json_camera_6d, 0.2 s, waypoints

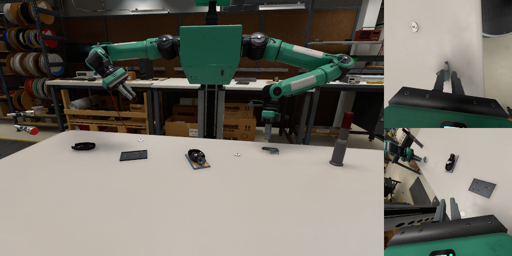R -274 -147 920, 69 71 12, -56 64 -53, 12. L 351 42 948, -7 99 10, 54 -5 84, 18. Base. Camera 1170, 0 -95 -33
{"right": {"position": [-0.274, -0.147, 0.920], "rotation": [0.450, -0.301, -0.841, -0.561, 0.637, -0.528], "gripper": 0.012}, "left": {"position": [0.351, 0.042, 0.948], "rotation": [-0.841, -0.112, 0.529, 0.537, -0.049, 0.842], "gripper": 0.018}, "base": [0.000, 0.000, 0.000]}

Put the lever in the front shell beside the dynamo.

{"right": {"position": [-0.274, -0.146, 0.920], "rotation": [0.450, -0.300, -0.841, -0.561, 0.637, -0.528], "gripper": 0.012}, "left": {"position": [0.351, 0.048, 0.952], "rotation": [-0.898, -0.109, 0.426, 0.433, -0.054, 0.900], "gripper": 0.018}, "base": [0.000, 0.000, 0.000]}
